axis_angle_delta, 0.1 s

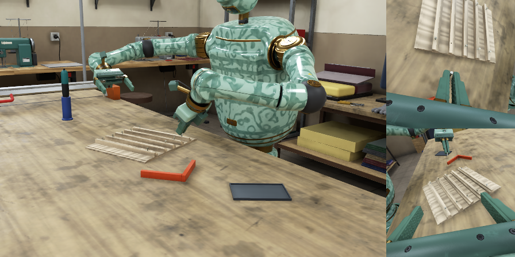R 527 -274 166, 0 92 -40, 100 0 0, 110. L 534 190 109, -3 -64 -77, -94 -24 23, 6. Base. Camera 1206 1175 439, -57 -78 -26, -81 58 2

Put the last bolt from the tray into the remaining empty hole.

right position: 0.0 0.0 0.0
left position: 0.8 -4.7 -1.4; rotation: -0.74 -0.62 -0.27 13.1; gripper: 0.0
base: 0.0 0.0 0.0
